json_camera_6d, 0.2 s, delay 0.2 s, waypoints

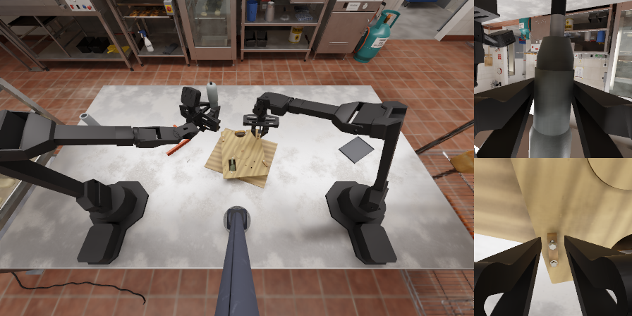R 101 -108 748, 0 50 87, -100 -7 4, 21. L -81 -193 586, 49 -64 59, -86 -44 24, 29. Head 0 60. Camera 1412, 0 -50 -87
{"right": {"position": [0.101, -0.108, 0.748], "rotation": [-0.085, 0.863, -0.498, -0.996, -0.075, 0.041], "gripper": 0.021}, "left": {"position": [-0.081, -0.193, 0.586], "rotation": [-0.109, 0.632, 0.767, -0.865, -0.441, 0.240], "gripper": 0.029}, "head": [0.001, 1.046]}

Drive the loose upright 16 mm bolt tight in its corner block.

{"right": {"position": [0.101, -0.104, 0.756], "rotation": [-0.092, 0.863, -0.497, -0.996, -0.083, 0.040], "gripper": 0.022}, "left": {"position": [-0.080, -0.194, 0.586], "rotation": [-0.115, 0.635, 0.764, -0.866, -0.441, 0.237], "gripper": 0.019}, "head": [-0.003, 1.047]}
